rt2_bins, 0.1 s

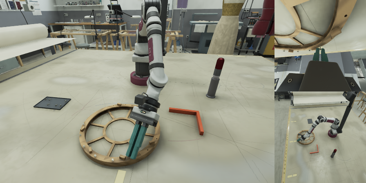R 609 63 43, 68 -22 -70, 38 92 7, 6. Camera 882 136 418, -85 -17 -49, -19 98 -1

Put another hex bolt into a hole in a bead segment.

0 128 128 127 127 126 128 254
